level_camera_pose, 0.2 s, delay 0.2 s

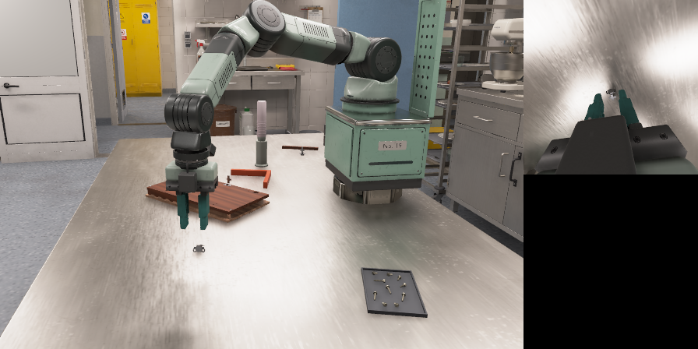R -136 365 872, 0 100 0, -100 0 10, 30. Camera 443, 0 29 96, 100 0 0
R466591468500600500400500510030

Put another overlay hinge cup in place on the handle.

R467597472500600500400500505036
